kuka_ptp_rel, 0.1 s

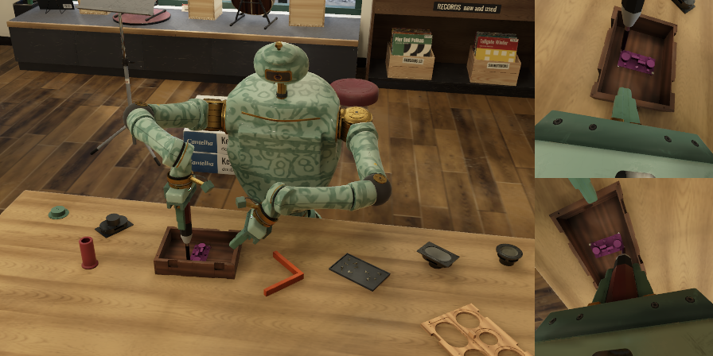R joints 129 35 -104 83 -107 108 -76, 610 -205 160, 1 1 -100, 100 -5 0, 31. L joints 96 19 -78 87 -107 70 -42, 583 -69 82, 5 -64 -77, -100 -7 0, 0. Torso joints 156. Base. Camera 1918 236 1089, -86 -14 -50, -16 99 1

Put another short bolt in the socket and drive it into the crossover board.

R: GRIP(21.4)
L: GRIP(2.0)
